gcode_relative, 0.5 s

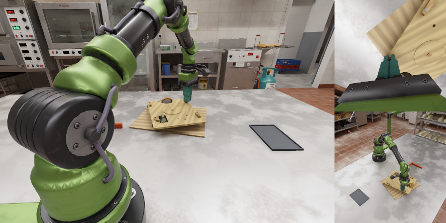R 505 -236 60, 0 0 -100, -79 61 -1, 6. Camera -174 -122 314, 90 -2 -43, -3 -100 -1

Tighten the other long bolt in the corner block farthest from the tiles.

G91 G1 X-1.6 Y3.4 Z-1.1 A0.1 B0.0 C-42.3 S6.2
